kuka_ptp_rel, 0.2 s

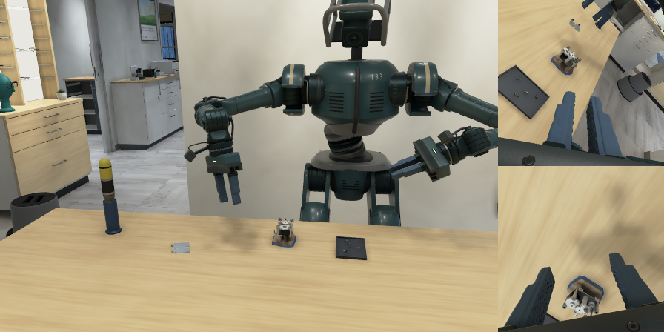R joints 71 57 -67 83 -95 84 69, 540 -339 142, 15 17 -97, -70 -68 -22, 60. L joints 53 57 -60 108 -55 47 -31, 443 88 200, 8 -92 -38, -84 -27 47, 15. Torso joints 359. Base. Camera 1529 -83 530, -94 -19 -28, -19 98 -3

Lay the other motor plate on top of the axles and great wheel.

R: PTP_REL {A1 0.07, A2 -0.48, A3 -0.14, A4 -2.92, A5 -0.62, A6 1.20, A7 9.91}
